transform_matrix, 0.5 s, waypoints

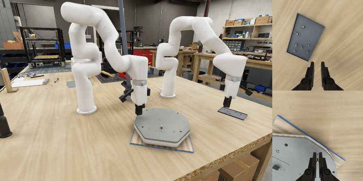R 355 -95 90, 0 0 -100, -100 0 0, 6. L 489 440 90, -4 6 -100, 66 -75 -7, 17. Camera 978 -419 456, -84 41 -34, 43 90 2
right matrix: -0.002 -1.000 -0.004 0.355 -1.000 0.002 -0.002 -0.095 0.002 0.004 -1.000 0.090; gripper: 0.006
left matrix: 0.752 0.658 -0.040 0.489 0.659 -0.750 0.055 0.440 0.007 -0.068 -0.998 0.090; gripper: 0.017

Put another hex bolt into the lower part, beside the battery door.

right matrix: -0.002 -1.000 -0.005 0.355 -1.000 0.002 -0.001 -0.095 0.001 0.005 -1.000 0.090; gripper: 0.004
left matrix: 0.292 0.949 -0.116 0.502 0.948 -0.271 0.166 0.483 0.126 -0.158 -0.979 0.092
